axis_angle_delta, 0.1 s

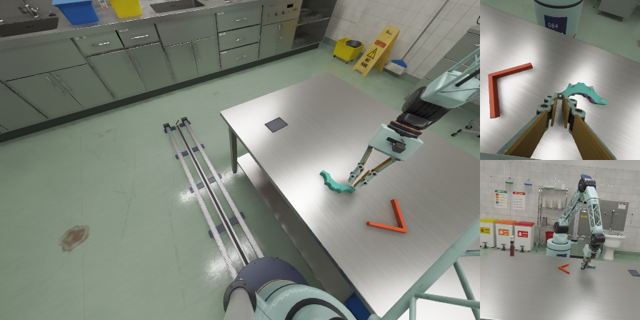R 580 56 49, -45 0 -89, 5 100 -3, 13. Base. Head 38 56. Camera 36 254 666, 44 35 -83, 62 -79 0

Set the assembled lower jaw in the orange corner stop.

position: 0.0 0.0 0.0; gripper: 1.3
base: 0.0 0.0 0.0
